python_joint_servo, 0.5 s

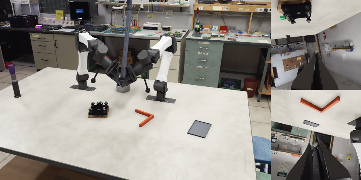R joints 47 19 72 44 55 -57, 349 113 219, -4 80 -59, -89 -30 -35, 24. L joints 11 -28 130 23 45 -49, 347 147 197, 44 -80 -41, 88 31 35, 4. Camera 1578 656 777, -86 -30 -41, -33 94 -1
right.servo_j([0.825, 0.340, 1.265, 0.776, 0.957, -0.990])
right.gripper.move(0.024)
left.servo_j([0.190, -0.488, 2.267, 0.402, 0.792, -0.854])
left.gripper.move(0.004)

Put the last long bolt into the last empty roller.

right.servo_j([0.827, 0.342, 1.267, 0.769, 0.958, -0.987])
right.gripper.move(0.016)
left.gripper.move(0.000)
